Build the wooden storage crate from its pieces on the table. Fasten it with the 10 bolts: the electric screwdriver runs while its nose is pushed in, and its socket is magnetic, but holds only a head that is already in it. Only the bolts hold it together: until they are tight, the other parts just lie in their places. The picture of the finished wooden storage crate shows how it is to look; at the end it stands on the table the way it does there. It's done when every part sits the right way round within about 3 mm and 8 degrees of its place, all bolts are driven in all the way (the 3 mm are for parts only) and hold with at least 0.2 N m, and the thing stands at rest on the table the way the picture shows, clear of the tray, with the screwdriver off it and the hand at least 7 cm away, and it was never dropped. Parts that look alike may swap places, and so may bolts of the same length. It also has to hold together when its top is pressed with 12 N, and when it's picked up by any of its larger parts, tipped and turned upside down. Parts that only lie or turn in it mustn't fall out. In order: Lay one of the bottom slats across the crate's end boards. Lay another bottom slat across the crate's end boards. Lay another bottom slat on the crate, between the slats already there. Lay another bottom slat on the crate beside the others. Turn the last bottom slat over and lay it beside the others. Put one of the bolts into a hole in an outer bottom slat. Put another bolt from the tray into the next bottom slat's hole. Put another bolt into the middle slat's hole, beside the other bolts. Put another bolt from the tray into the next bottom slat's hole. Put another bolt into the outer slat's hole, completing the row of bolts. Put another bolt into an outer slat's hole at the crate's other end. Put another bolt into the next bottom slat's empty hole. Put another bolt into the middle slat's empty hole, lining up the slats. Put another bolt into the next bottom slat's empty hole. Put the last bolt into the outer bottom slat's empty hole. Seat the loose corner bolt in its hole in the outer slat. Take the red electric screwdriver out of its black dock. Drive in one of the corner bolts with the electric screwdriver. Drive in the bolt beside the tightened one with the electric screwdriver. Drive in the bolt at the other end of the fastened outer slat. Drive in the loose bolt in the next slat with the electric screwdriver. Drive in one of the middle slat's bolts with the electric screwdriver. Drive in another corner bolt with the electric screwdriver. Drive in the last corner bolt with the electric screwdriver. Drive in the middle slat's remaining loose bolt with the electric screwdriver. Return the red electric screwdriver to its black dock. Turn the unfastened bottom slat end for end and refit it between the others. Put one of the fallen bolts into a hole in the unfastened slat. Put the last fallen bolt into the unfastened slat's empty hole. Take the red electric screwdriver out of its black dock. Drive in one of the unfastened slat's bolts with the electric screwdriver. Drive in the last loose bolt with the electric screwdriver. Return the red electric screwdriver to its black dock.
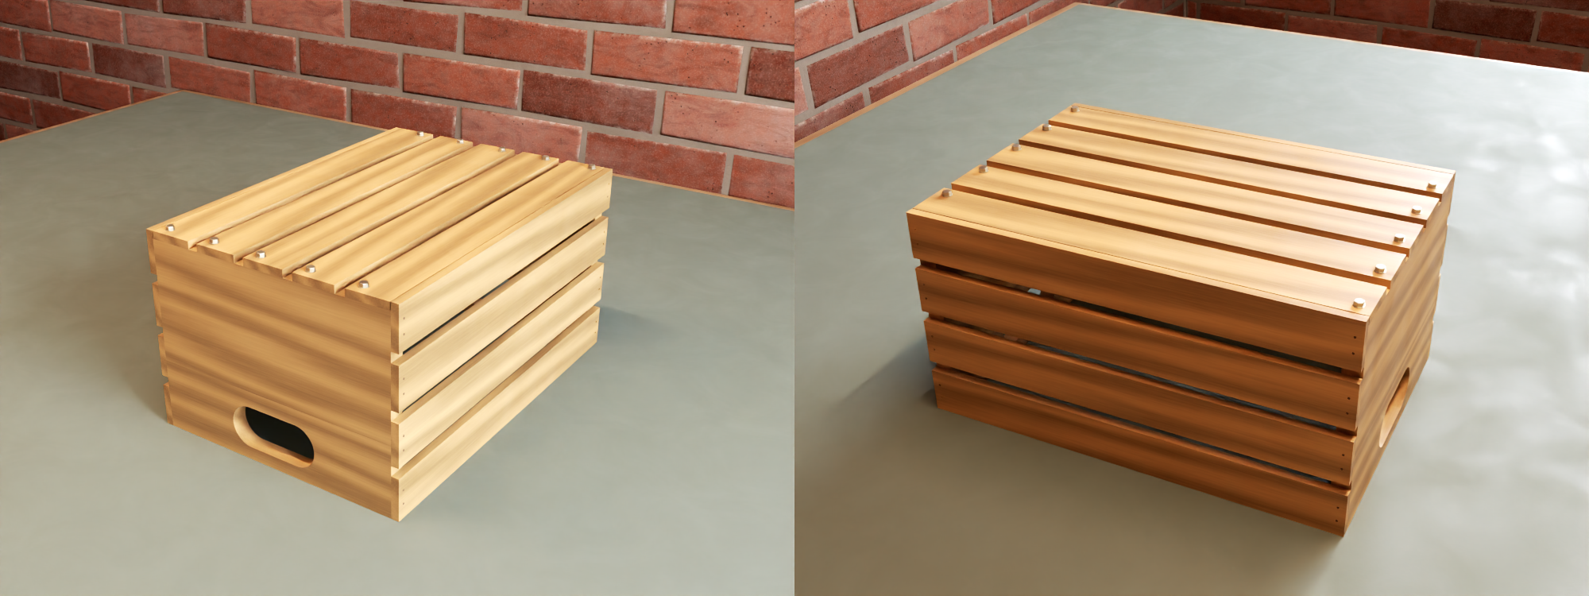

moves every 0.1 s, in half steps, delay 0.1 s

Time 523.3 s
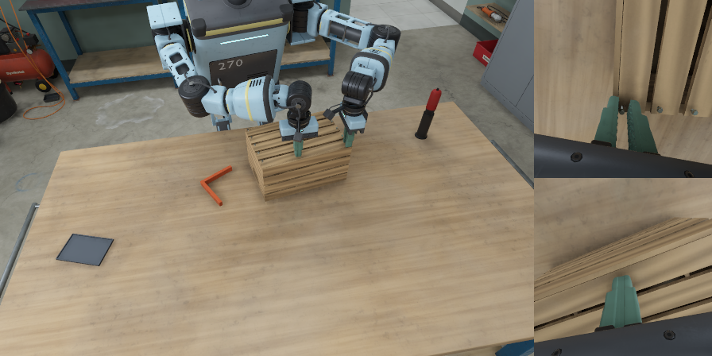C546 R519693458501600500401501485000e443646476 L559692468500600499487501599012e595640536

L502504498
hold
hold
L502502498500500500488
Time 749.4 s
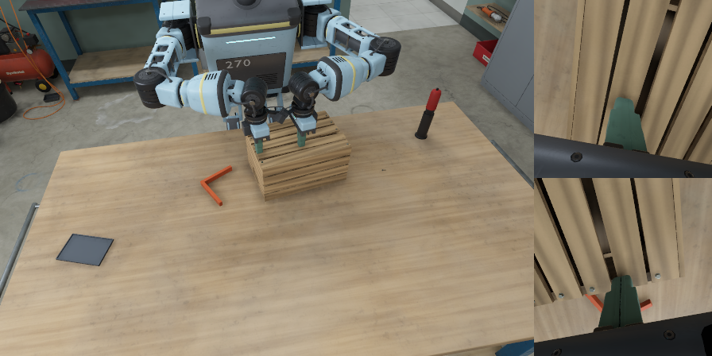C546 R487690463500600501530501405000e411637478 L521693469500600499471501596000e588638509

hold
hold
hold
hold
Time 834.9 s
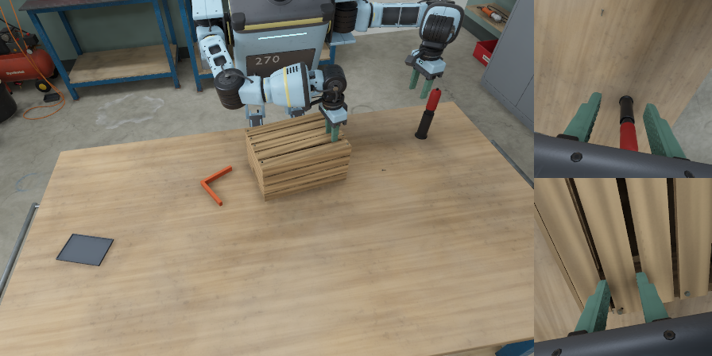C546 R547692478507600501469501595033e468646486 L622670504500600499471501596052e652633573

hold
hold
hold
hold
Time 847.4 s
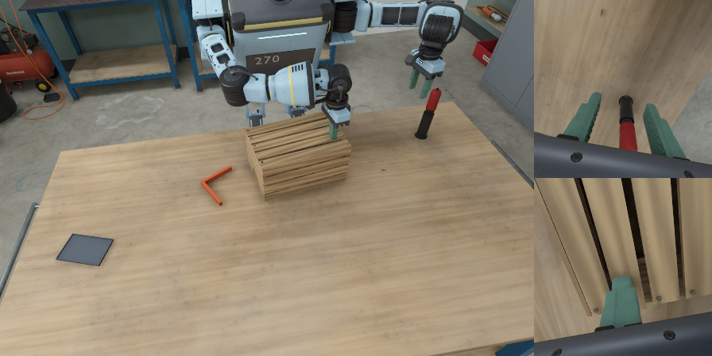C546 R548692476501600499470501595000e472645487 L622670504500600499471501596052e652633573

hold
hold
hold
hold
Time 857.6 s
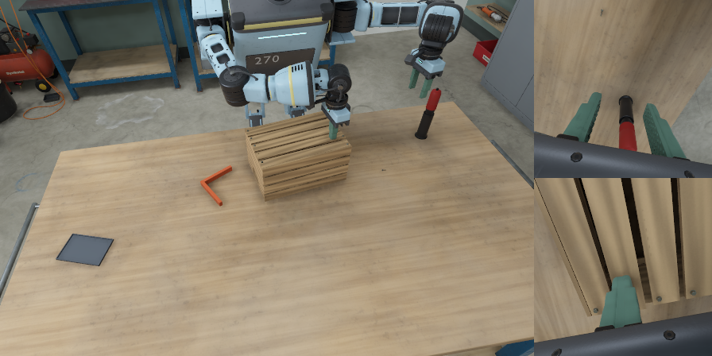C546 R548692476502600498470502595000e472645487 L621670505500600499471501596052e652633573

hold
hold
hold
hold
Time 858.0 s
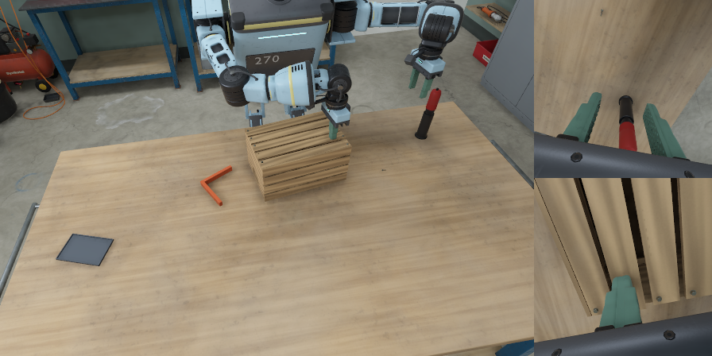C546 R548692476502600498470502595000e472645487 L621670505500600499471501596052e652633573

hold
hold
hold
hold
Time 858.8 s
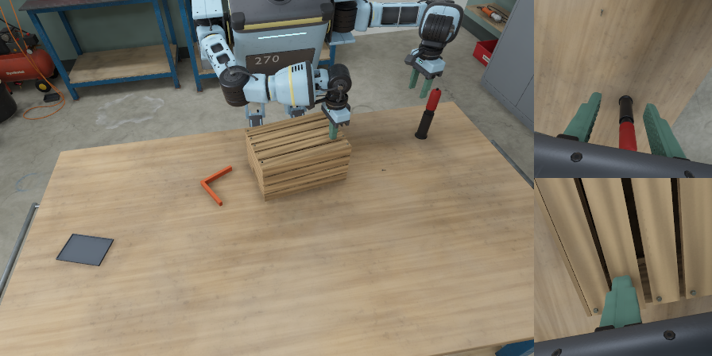C546 R548692476502600498470502595000e472645487 L621669505500600499471501596052e652633573

hold
hold
hold
hold
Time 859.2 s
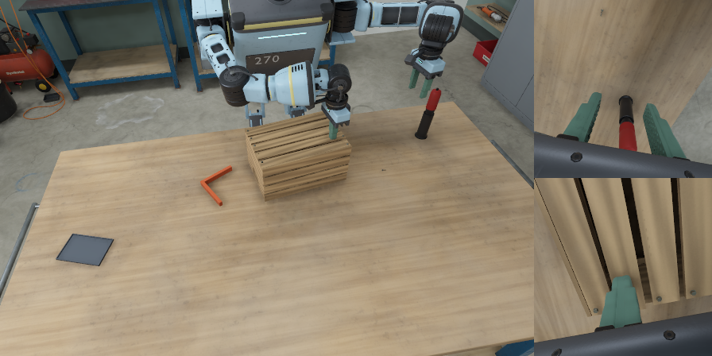C546 R548692476502600498470502595000e472645487 L621670505500600499471501596052e652633573

hold
hold
hold
hold
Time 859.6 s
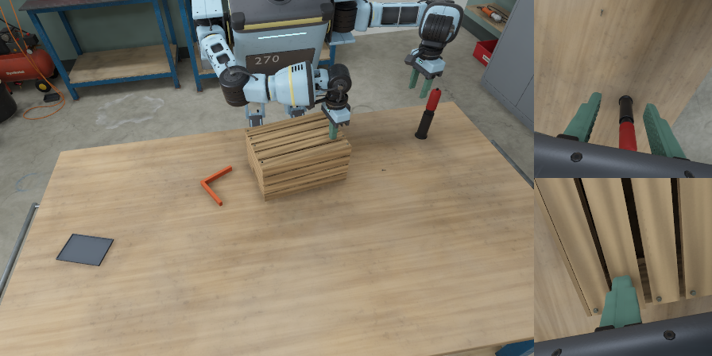C546 R548692476502600498470502595000e472645487 L621669505500600499471501596052e652633573

hold
hold
hold
hold
hold
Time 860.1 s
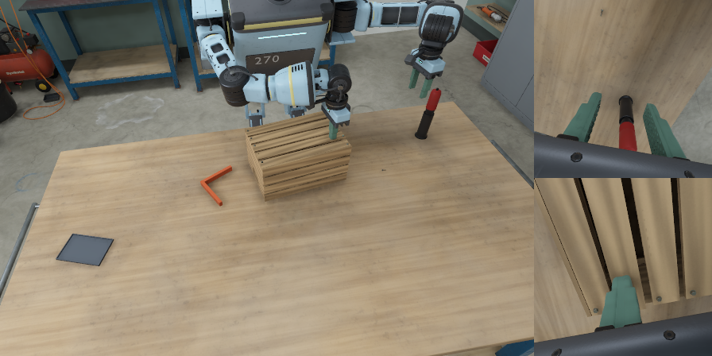C546 R548692476502600499470502595000e472645487 L621669505500600499471501596052e652633573

hold
R498538500
hold
hold
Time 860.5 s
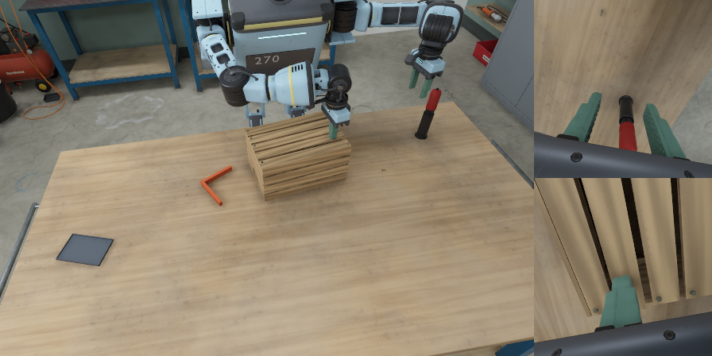C546 R548692476502600499470502595000e472645487 L621670505500600499471501596052e652633573

hold
hold
hold
hold
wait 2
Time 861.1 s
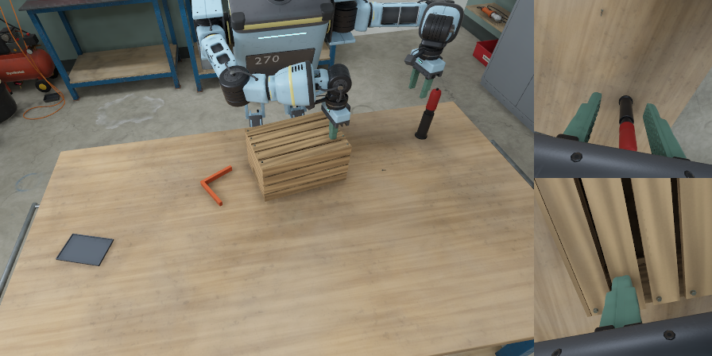C546 R548692476502600499470502595000e472645487 L621669505500600499471501596052e652633573

hold
hold
hold
hold
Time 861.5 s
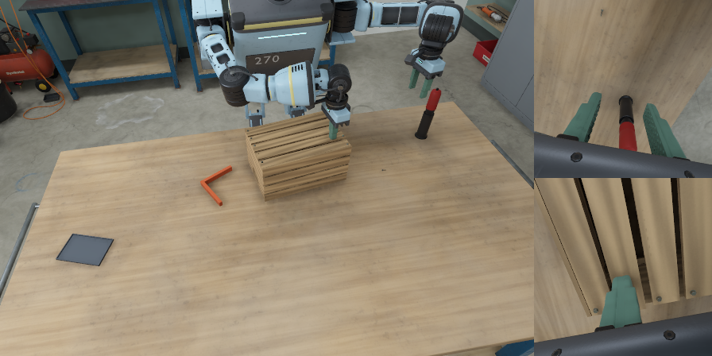C546 R548692476501600499470502595000e472645487 L621670505500600499471501596052e652633573

hold
hold
hold
hold
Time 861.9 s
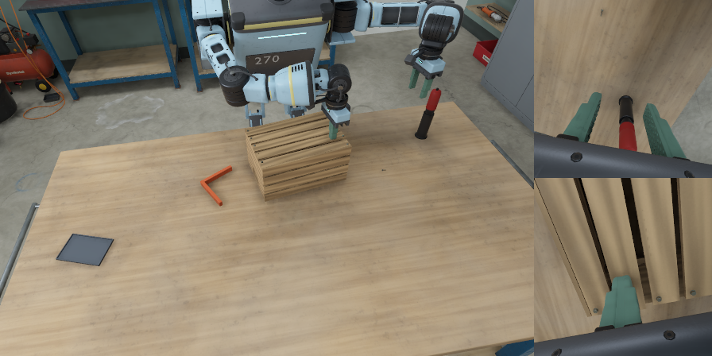C546 R548692476502600498470502595000e472645487 L621669505500600499471501596052e652633573

hold
hold
hold
hold
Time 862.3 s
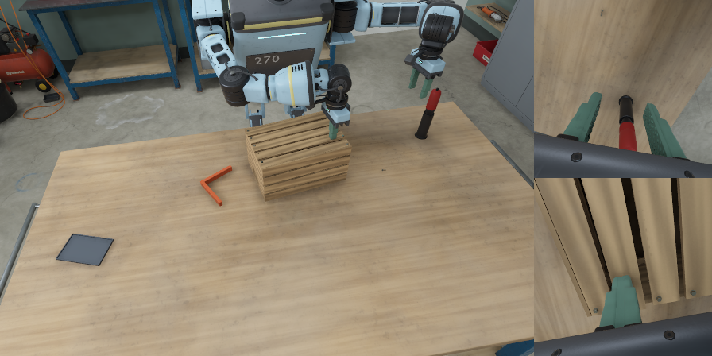C546 R548692476502600499470502595000e472645487 L621670505500600499471501596052e652633573

hold
hold
hold
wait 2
R498540504
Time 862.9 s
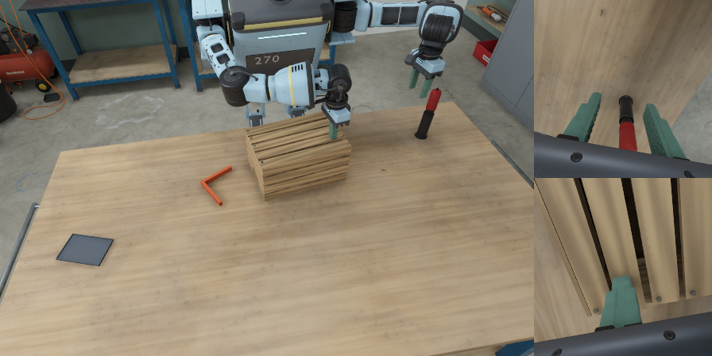C546 R548692476502600498470502595000e472645487 L621670505500600499471501596052e652633573

R497542506
R497542508
hold
R497544508
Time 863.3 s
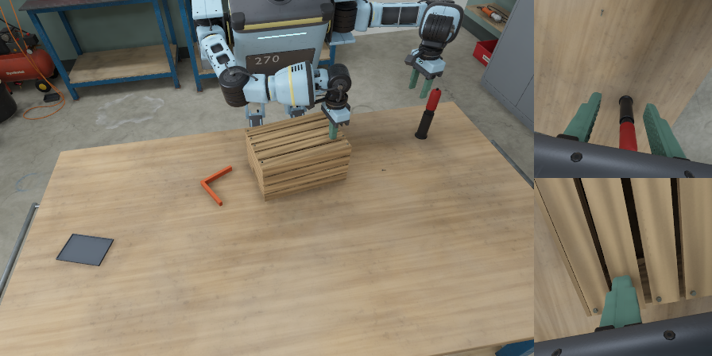C546 R548692476502600498470503595000e472646487 L621670504500600499471501596052e652633573

R497544506
R496544504
R498544502
R498544500
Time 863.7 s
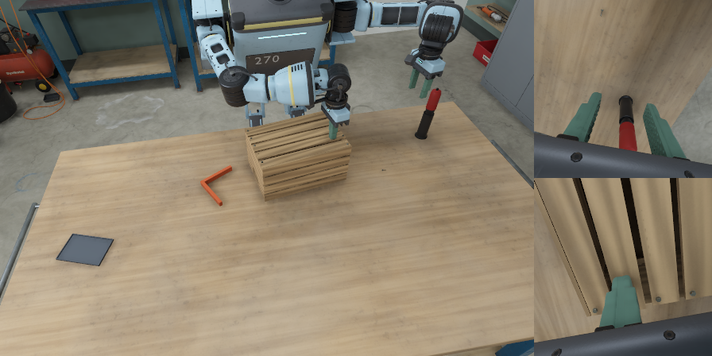C546 R548692476502600497470503595000e472646487 L621670505500600499471501596052e652633573

R500544498
R500544496
hold
hold
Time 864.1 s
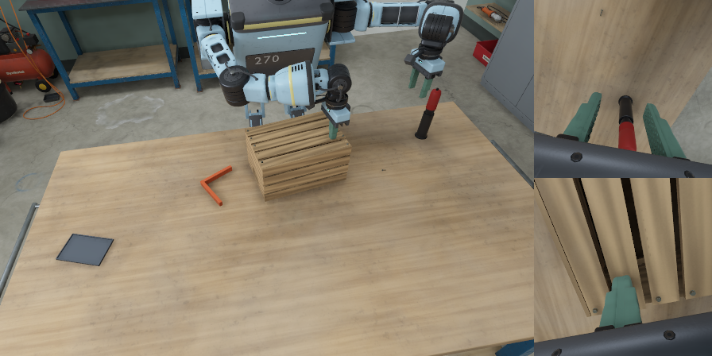C546 R548692476501600498470502595000e472646487 L621669505500600499471501596052e651633573

R500542498
R498542500
R498544502
R496544504
R497542506
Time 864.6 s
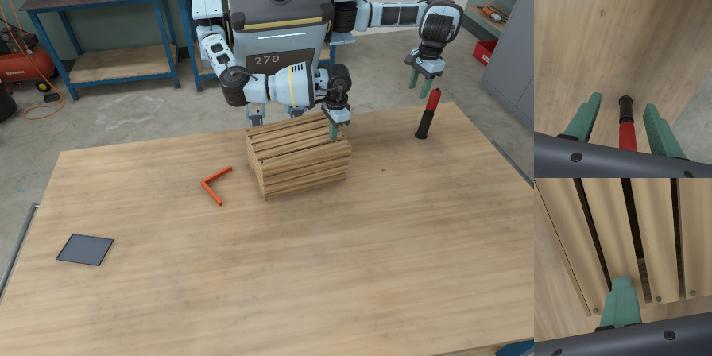C546 R548692476502600498470502595000e472646487 L621670504500600499471501596052e652633573

hold
R497544508
R497544506
hold
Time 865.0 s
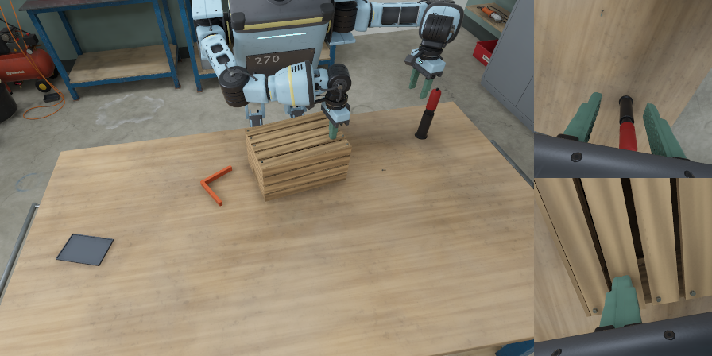C546 R548692476502600498470503595000e472646487 L621670504500600499471501596052e652633573

R498544504
R498544502
R498544500
R500542498
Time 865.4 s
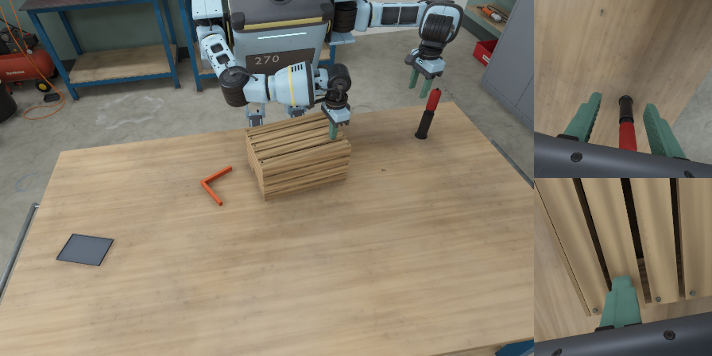C546 R548692476502600498470503595000e472646487 L621669505500600499471501596052e652633573

R500544496
hold
hold
R500542498
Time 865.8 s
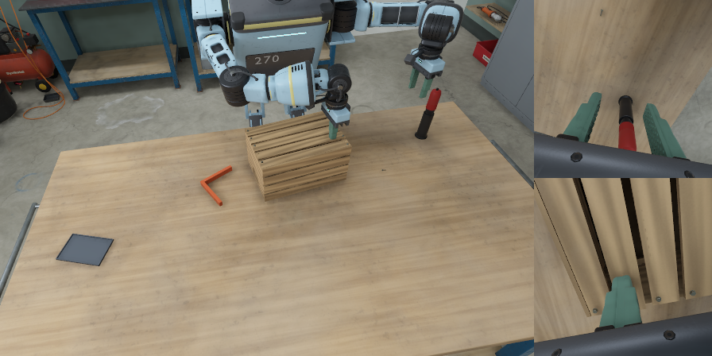C546 R548692476501600498470502595000e472646487 L621669505500600499471501596052e651633573

R498542500
R498544502
R496544504
R497542506
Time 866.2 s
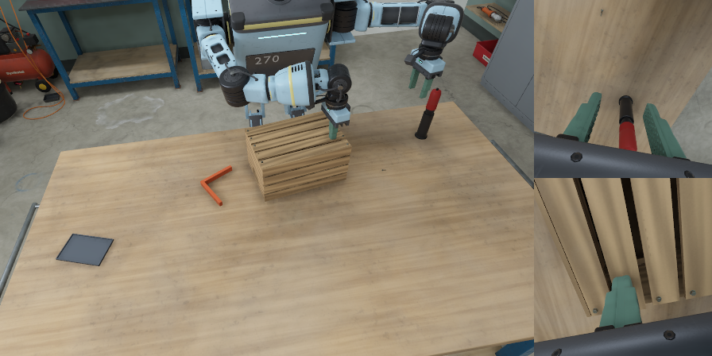C546 R548692476502600498470502595000e472646487 L621669505500600499471501596052e652633573

hold
R497544508
R497544506
hold
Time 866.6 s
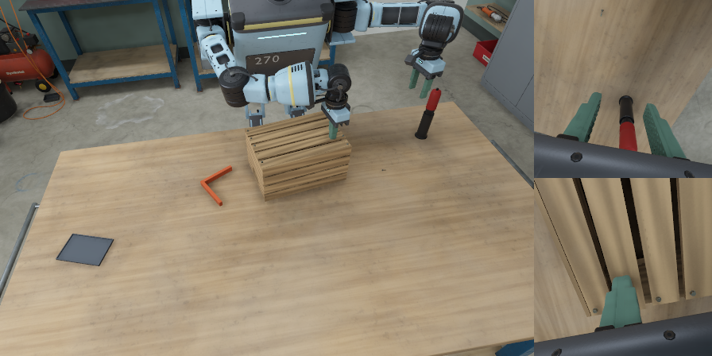C546 R548692476502600497470503595000e472646487 L621670504500600499471501596052e652633573

R496544504
R498544502
R498544500
R500544498
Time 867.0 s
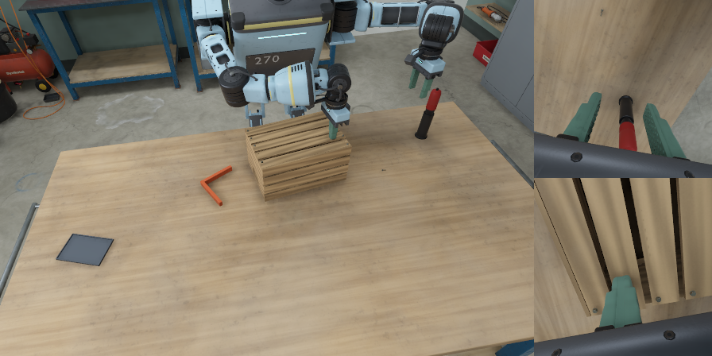C546 R548692476502600497470503595000e472646487 L621669505500600499471501596052e652633573

R500544496
R500542496
hold
R500544498
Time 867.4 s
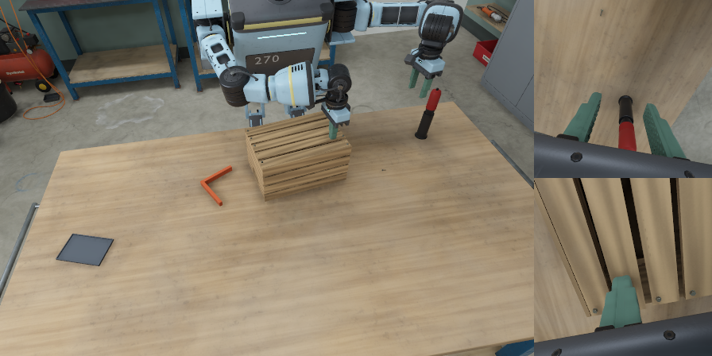C546 R548692476501600498470502595000e472646487 L621669505500600499471501596052e651633573

R498544500
R498542502
R496542504
R497544506
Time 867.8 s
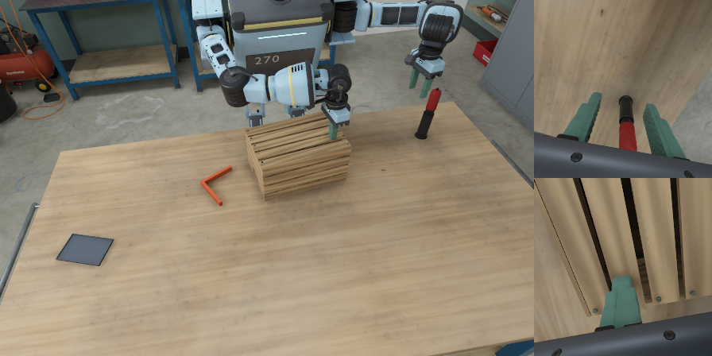C546 R548692476502600498470502595000e472646487 L621670504500600499471501596052e652633573

hold
hold
R497542506
hold
R496544504
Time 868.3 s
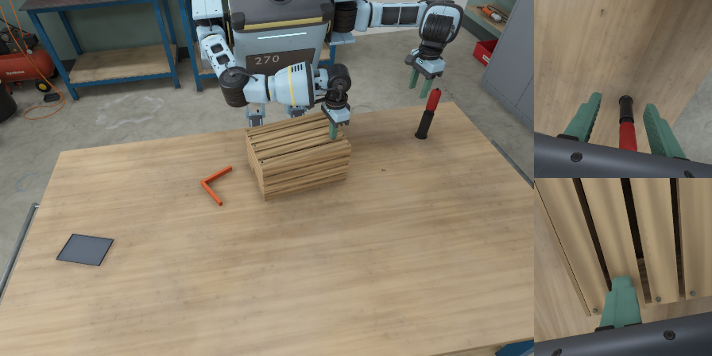C546 R548692476502600497470503595000e472646487 L622670504500600499471501596052e652633573

R498544502
R498544500
R500542498
R500544496
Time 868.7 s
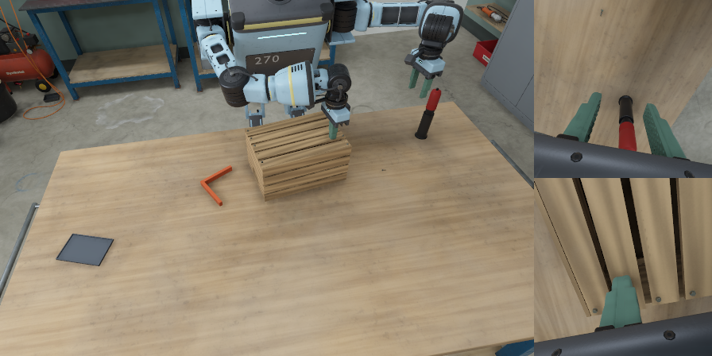C546 R548692476502600498470503595000e472646487 L621669505500600499471501596052e651633573

hold
hold
R500542498
R498542500
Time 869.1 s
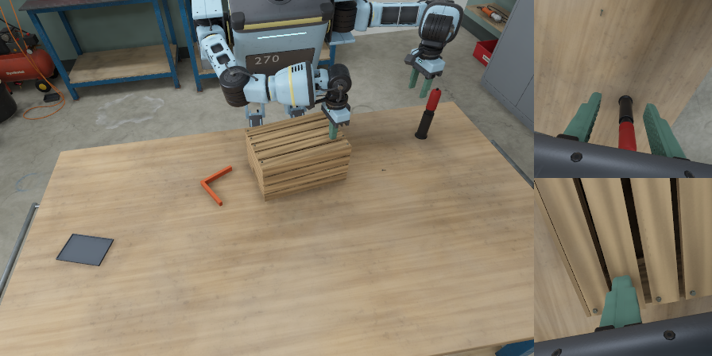C546 R548692476501600498470502595000e472646487 L621669505500600499471501596052e651633573

R498544502
R498544504
R497542506
hold
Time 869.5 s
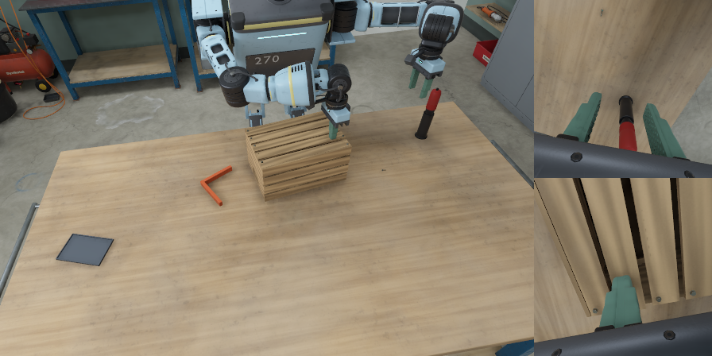C546 R548692476502600498470502595000e472646487 L621669504500600499471501596052e652633573

R497544506
hold
hold
R496542504
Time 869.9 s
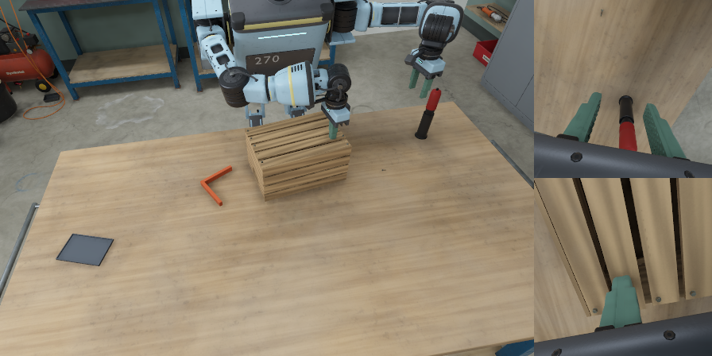C546 R548692476502600497470503595000e472646487 L621670504500600499471501596052e652633573

R498542502
R498544500
R500544498
R500544496
hold
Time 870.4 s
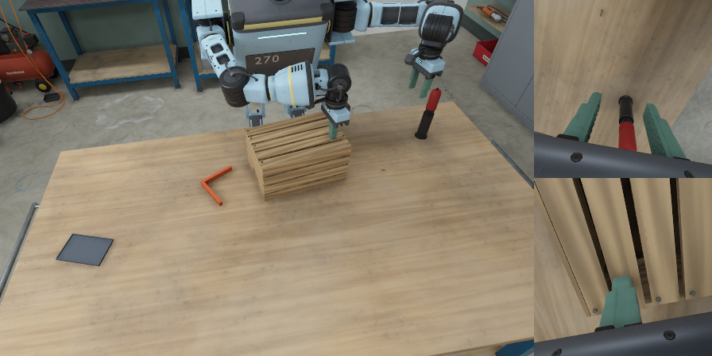C546 R548692476502600498470503595000e472646487 L621669505500600499471501596052e651633573

R500542498
R498544500
R498544502
R498542502
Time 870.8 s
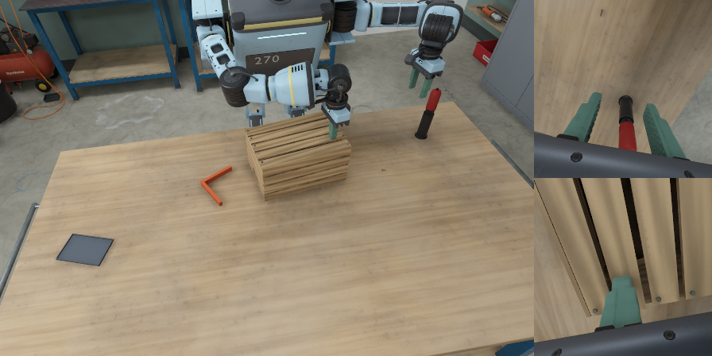C546 R548692476501600498470502595000e472646487 L621669505500600499471501596052e652633573

hold
hold
hold
hold
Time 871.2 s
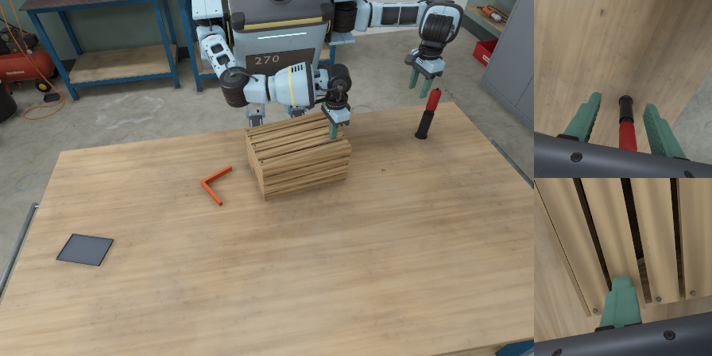C546 R548692476502600498470502595000e472646487 L621669505500600499471501596052e652633573

Re561694592
hold
hold
R488540497
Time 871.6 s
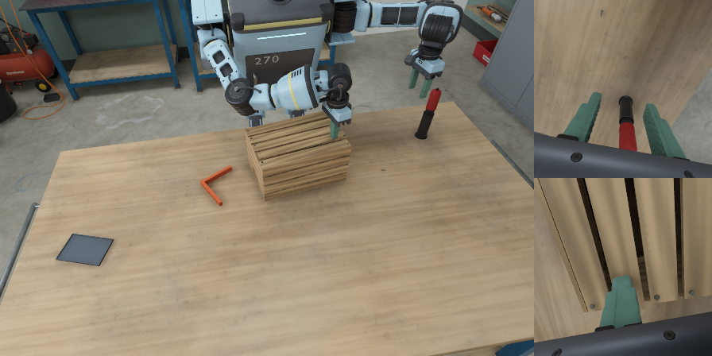C546 R549692477502600497466504594000e478663494 L621670504500600499471501596052e651634573

hold
hold
R490542499
R490544499
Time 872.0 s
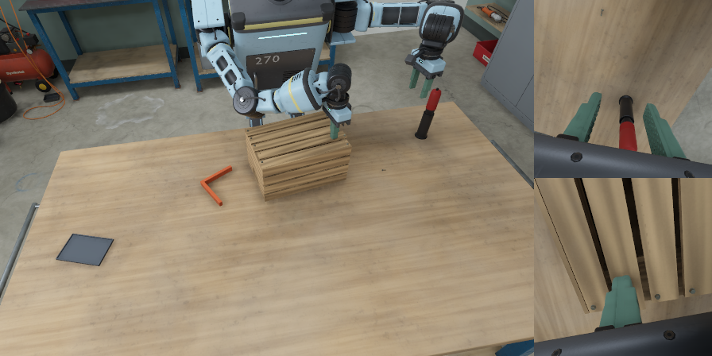C546 R549692477502600498468503595000e481668498 L622670505500600499471501596052e652633573

hold
hold
hold
hold
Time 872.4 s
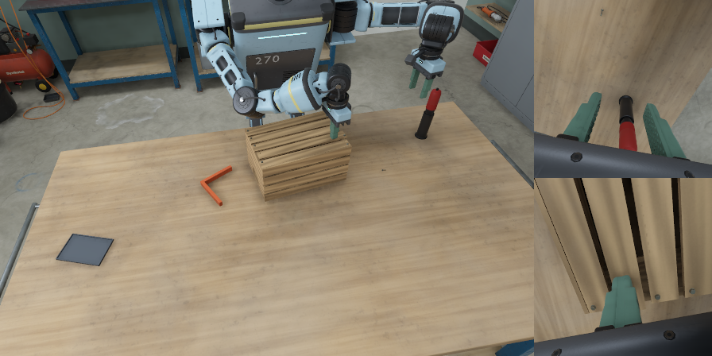C546 R549692477502600497468503595000e481668498 L622670505500600499471501596052e652633573

hold
hold
hold
hold
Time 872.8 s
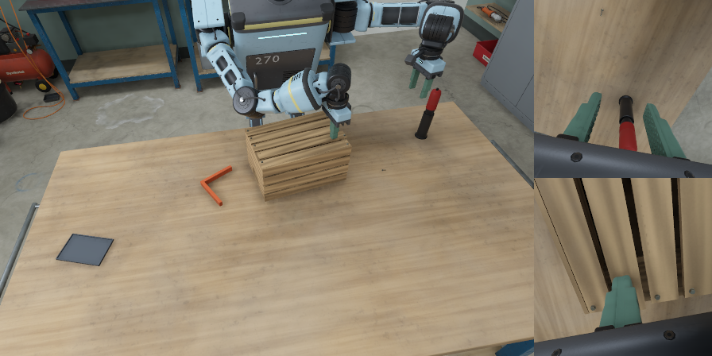C546 R549692477502600497468503595000e481668498 L622670505500600499471501596052e652633573

hold
hold
hold
hold
